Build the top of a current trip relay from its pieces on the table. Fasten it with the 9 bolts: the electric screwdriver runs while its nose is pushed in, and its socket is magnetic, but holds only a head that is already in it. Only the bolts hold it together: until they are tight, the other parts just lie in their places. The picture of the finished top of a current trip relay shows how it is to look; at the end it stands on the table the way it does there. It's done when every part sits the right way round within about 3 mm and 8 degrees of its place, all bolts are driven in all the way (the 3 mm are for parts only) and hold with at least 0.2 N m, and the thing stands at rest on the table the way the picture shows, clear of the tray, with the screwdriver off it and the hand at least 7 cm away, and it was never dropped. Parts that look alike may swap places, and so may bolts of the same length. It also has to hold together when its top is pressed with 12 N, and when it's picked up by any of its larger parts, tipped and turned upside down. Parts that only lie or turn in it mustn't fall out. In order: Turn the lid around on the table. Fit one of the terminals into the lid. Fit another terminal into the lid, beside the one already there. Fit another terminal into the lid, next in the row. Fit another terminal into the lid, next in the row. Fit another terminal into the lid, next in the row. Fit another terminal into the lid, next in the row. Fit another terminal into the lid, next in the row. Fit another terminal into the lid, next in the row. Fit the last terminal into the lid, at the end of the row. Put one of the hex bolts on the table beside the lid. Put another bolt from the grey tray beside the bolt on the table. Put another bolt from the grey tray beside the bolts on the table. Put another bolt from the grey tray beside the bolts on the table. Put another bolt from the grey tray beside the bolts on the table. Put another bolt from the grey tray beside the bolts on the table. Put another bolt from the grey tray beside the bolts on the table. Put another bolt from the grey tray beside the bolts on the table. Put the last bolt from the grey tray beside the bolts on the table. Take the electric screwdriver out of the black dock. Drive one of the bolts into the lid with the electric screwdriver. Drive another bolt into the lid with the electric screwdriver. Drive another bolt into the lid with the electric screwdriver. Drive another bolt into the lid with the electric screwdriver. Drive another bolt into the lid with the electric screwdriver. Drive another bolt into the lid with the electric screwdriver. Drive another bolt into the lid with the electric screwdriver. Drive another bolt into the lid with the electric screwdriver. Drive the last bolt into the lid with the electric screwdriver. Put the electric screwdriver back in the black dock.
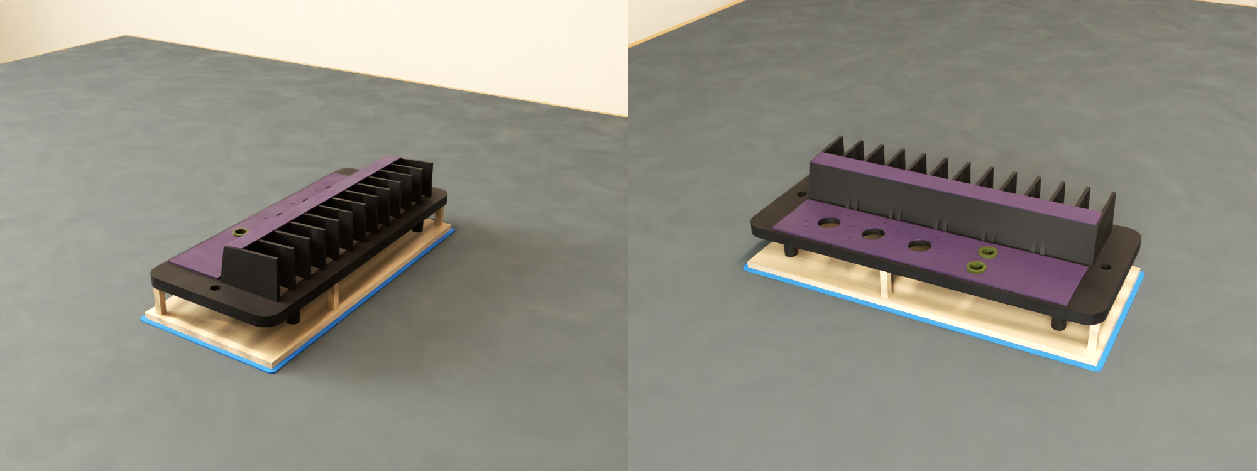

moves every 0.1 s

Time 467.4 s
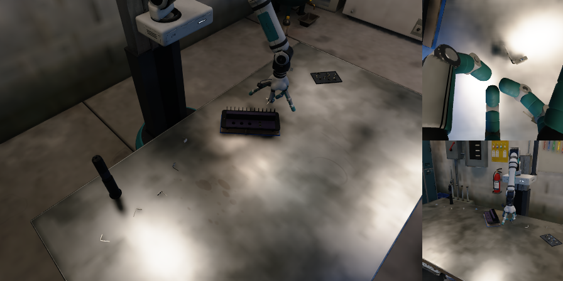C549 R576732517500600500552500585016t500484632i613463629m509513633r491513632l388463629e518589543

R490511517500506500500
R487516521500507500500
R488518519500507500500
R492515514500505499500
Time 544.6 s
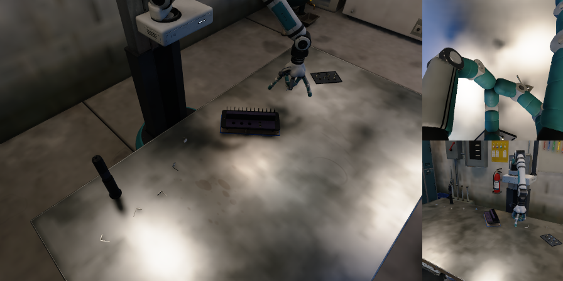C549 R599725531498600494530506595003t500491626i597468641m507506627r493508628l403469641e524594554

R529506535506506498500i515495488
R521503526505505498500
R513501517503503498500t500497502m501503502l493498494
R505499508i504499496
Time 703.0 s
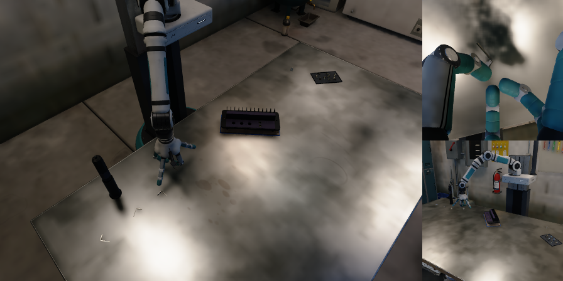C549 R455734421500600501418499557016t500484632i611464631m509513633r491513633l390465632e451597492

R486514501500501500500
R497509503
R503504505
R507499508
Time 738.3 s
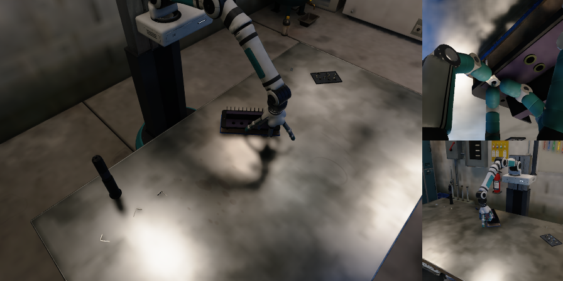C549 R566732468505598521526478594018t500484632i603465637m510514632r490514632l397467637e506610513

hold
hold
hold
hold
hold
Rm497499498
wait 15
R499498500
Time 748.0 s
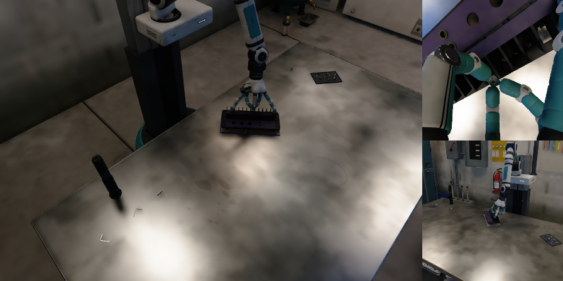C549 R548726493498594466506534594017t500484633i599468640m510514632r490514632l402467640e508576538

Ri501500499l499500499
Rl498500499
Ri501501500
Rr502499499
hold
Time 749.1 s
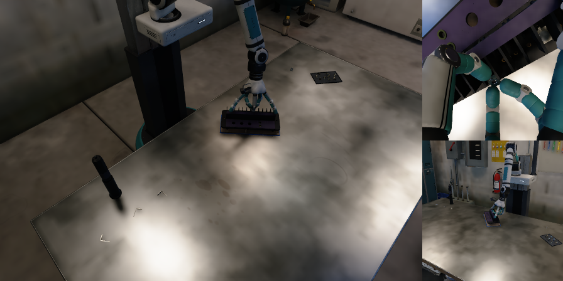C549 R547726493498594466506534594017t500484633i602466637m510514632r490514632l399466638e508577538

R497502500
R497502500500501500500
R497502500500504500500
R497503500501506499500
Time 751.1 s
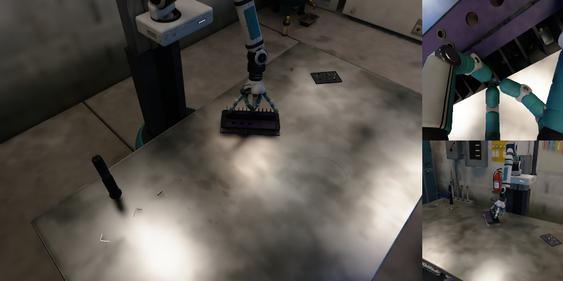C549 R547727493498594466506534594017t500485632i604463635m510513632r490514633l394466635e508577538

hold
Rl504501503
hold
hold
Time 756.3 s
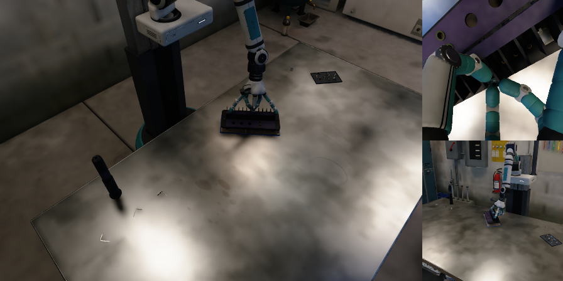C549 R547727493498594466506534594016t500485632i604463635m510513632r490514633l394466635e508578538

R498502501500500500500
Rt500501499
R498502501501502499500
R498503501501505499500
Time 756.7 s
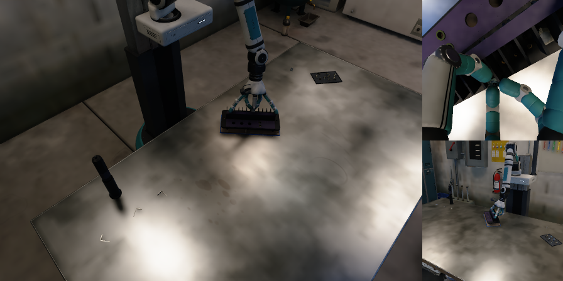C549 R547727493498594466507534594016t500485632i604462635m510513632r490514633l394466635e509578538

R497503501501507499500
R496503501501509499500
R496503501501509499500t500501500r501499499
hold
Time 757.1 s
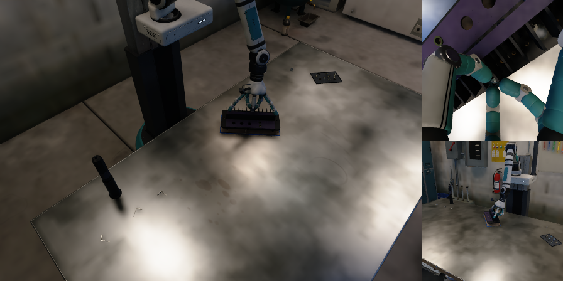C549 R547727493495594466515534593016t500485631i604462635m510513632r490514633l393466635e509578538

R496503501501502500500
R496503500501496500500
R497502500501492500500
R498502500501490500500
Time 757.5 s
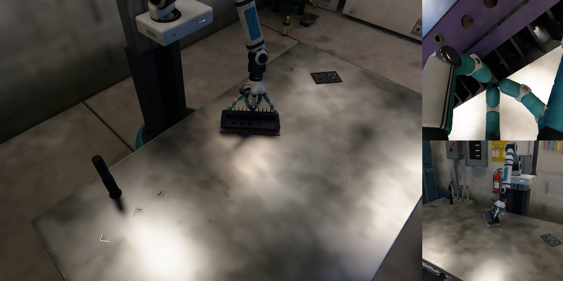C549 R547727493496594466511534593015t500486632i607468635m510513632r490514632l394464634e509578538

R499503500501489500500i495499503
R499503499501488499500i495497503
R499503498501489499500
Ri495499503
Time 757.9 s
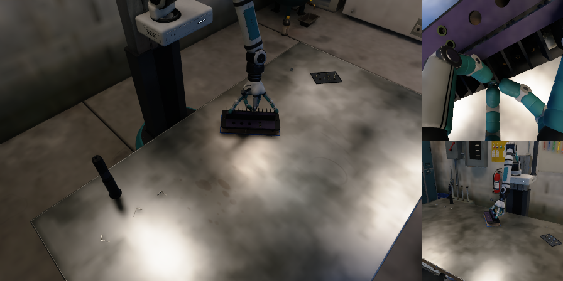C549 R547728492501594466497534594015t500486631i608465633m510513632r490514633l394464635e508578537

R499501500501498499500i495501504
R498501500501503499500r501498499
R498501500501507499500i496501503
R498502500501508500500i495503504
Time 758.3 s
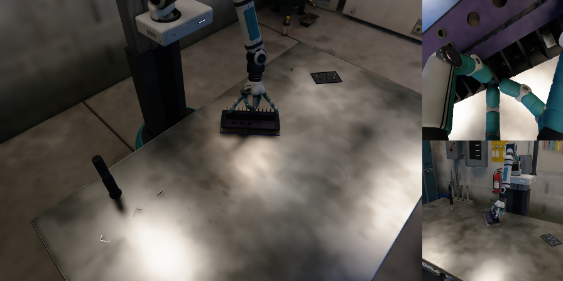C549 R547728492500594466502534594015t500486632i607463634m510513632r490514633l393466634e508578537

R498502501501507500500
hold
Rm498499499
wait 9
Rr500498499
hold
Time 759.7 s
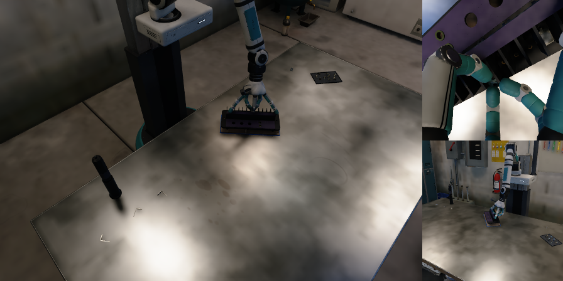C549 R547728493498594466506534594015t500486632i606462634m510513632r491514632l392467634e509578538

hold
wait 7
Rm497499499
hold
hold
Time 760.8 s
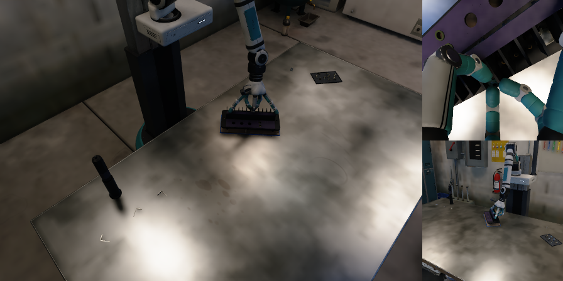C549 R547728493497594466506534594015t500486632i606462634m510513632r490513633l392467634e509578538

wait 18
Rm497498498
hold
hold
hold
hold
hold
hold
hold
hold
hold
Ri498504503m498499498l505500503
R498501499499502499500i499502501m499499499r500499500l502500502
R499501497498502500500t500499500i499500500m500501500r500501500l500500501
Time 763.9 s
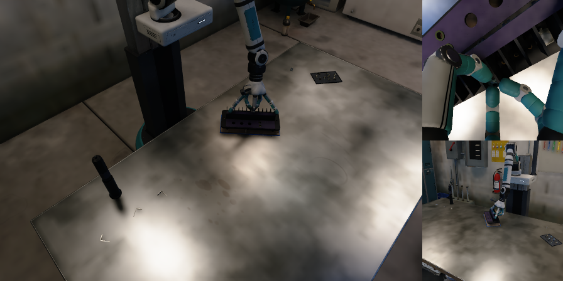C549 R547728492497594465506535594015t500486632i606462634m510513632r490513633l392466634e509578538

R499499497495501500500i500500499
R499497499491501500500t500498500i501500500m501501500r499501500
R498497500488501501500i501500500m501500500r499501500l504501503
R498498500487500501500l499500499
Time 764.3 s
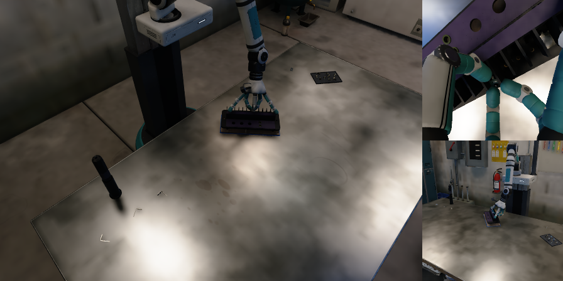C549 R547727492496589455507546589019t500484632i607462633m510515633r489515633l394467636e511579540

R499497499490500500500t500496500m503502499r497503499l499500499
R499497497494500500500t500498500i502500499m501500499r499501499l495498495
R499496495497500500500t500495501m503503499r496503499
R499496495t500493500i504501497m504505499r495506499l494497494
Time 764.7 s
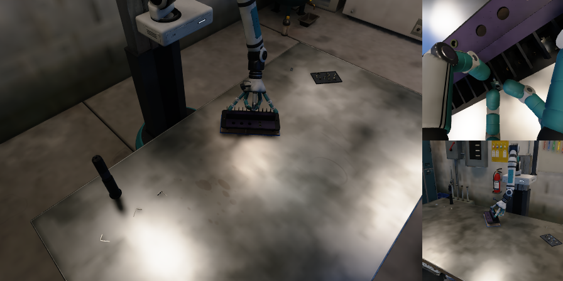C549 R547726491496584446506555584026t500481632i608462633m513518633r487518633l396467637e513580542

Rt500491501i504501497m506507499r493507499
R499498498m505505499
R499498500m503503500r499502501
R499496501t500502500i502500499m500500501l493497493
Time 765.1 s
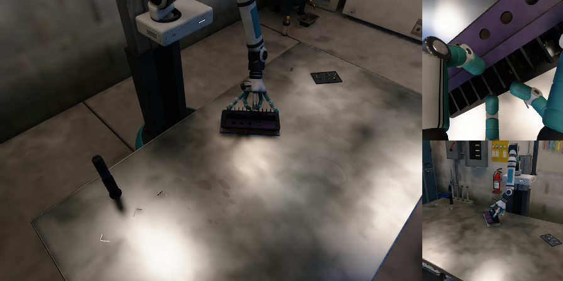C549 R547725489496584445506555583043t500473633i612463630m518525632r481525632l394466636e512580542

R501492503m497497501r503497501
R503487505r503496500
R505486506506500500500m497496500r503496500
R507487505512500499500t500502499m499498499r501498499
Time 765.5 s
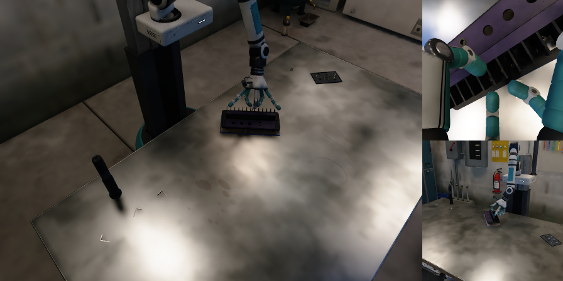C549 R549721492496585448506552585036t500475632i612464630m516522633r484521633l392465634e511576544

R509488504515500498500t500506497i498501502m497496497r503496497l498499498
R511489504516500498500t500508495i495502505m496494496r504495496l502500501
R511489505516500499500t500506497i492503506m497496497l504501503
R511490505514500498500t500495503i503499497m501501502r499501502l497499497
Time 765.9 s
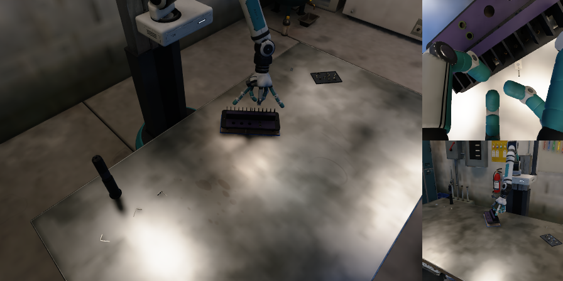C549 R554717494497595468507532594023t500482628i607465634m512517629r488517629l396466637e506572541

R506494503509500499500r498503503l493498494
R501497501
R499499501501500500500
hold
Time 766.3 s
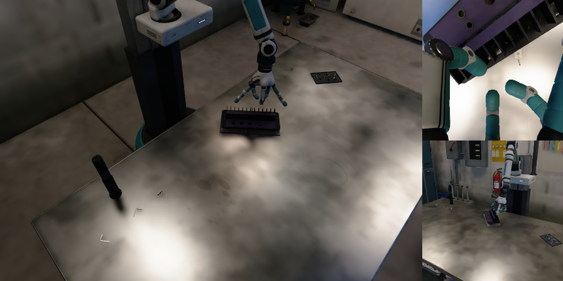C549 R556715495498597476507525597032t500476633i613464629m514519632r486519632l392465634e505572540

hold
Rl496499496
hold
hold
Rl498499498
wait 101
Rt500501499m499500500l494499495
R497499501500504499500t500502499m499499500r500499500l495499495
R494499503501509497500t500505497i497501503m498497498r502497498l497499497
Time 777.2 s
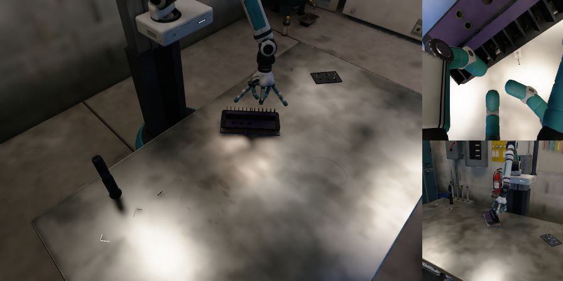C549 R555716496498597476511524596031t500476632i613463629m514519632r486519632l389464631e505572540

R491499506501517495500t500509494i494502505m495493495r505493495l501500501
R488500508502526493500t500512492m493490493r507490493l506502505
R489503508502533491500t500513492i494502505m492489492r508490492l506502505
R490508507502537490500t500511493i494502505m493490493r507490493l506502505
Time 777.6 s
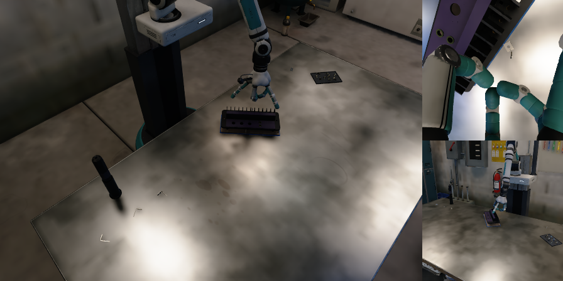C549 R551717499499598479551518584006t500490624i606466635m507509625r493510625l394466635e504570541

R492513506503538490500t500507498i494502505m495494497r505494497l506502505
R492518504503538490500t500505500i494502504m495496498r505494498l506502504
R494519503502536491500t500503501i494502504m495497499r505496499l506502504
R496518503502532492500t500491509i503499497m502507507r497506507l496499497
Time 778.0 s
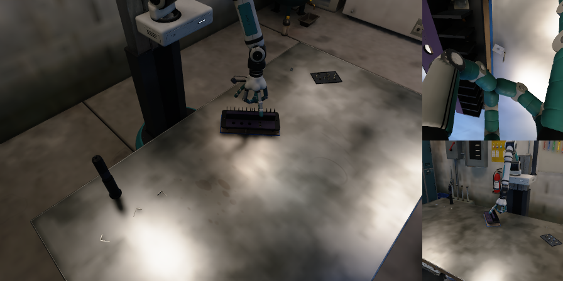C549 R549725501502598482589506545000t500493625i599468640m507505626r494506627l401468640e505573538

R498513501502525493500i512496491l489496491
R498508500501517495500r497506505
R498503500500509497500i509497492l493497494
Rl495499496
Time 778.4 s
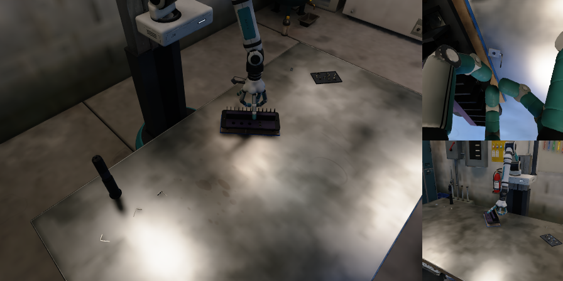C549 R548728501504598483597500525015t500485633i610464632m509512632r491512632l389464631e506576537

Ri503499497
Ri502499498l499500499
hold
Ri504499496
Rl498499498
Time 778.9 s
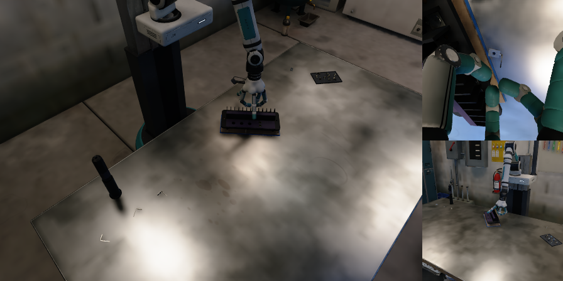C549 R548728501504598483597500525015t500484633i610464632m509512632r491512632l389464631e506575537

hold
hold
Rl499500499
hold
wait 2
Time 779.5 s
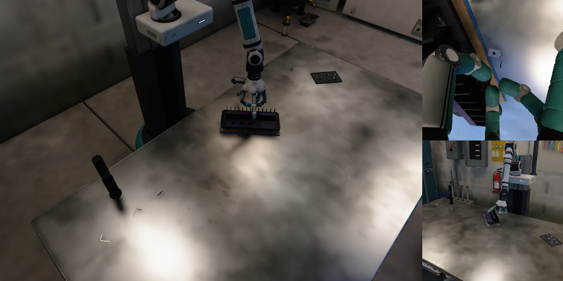C549 R548728501504598483597500525015t500484633i611464631m509512632r491512632l387464629e506575537

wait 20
R499501501
R500504502
R500508503
R499511503
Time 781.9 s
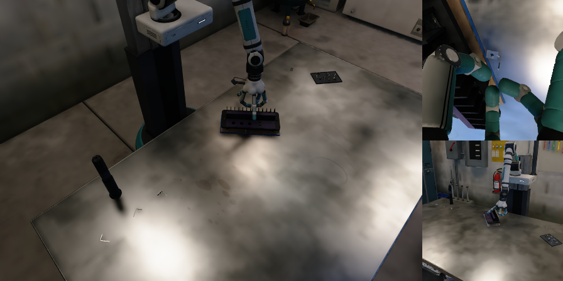C549 R549729501504598483597500525015t500484633i611464631m509512632r491512632l387464629e507577536

R499512503
R500511502501500500500
R500509502
R499506501
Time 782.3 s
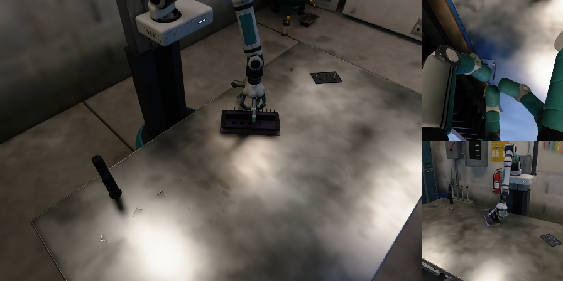C549 R549735502504599484597500525015t500484633i611464631m509512632r491512632l387464629e509581535

hold
R499500500
hold
Rt500503500i502499498m499498500r502498500
Rt500505500m497496500r503497500
